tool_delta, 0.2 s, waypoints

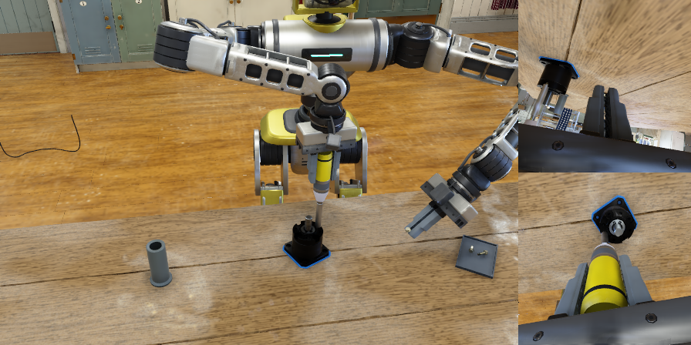R 131 569 821, 0 100 1, -97 0 -24, 34. L 329 679 770, -70 69 -20, 35 8 -93, 4. Base. Camera 1535, 0 57 82, 100 0 0

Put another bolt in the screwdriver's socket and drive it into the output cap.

R500500504500499500490 L469485530503472506496 B499500500
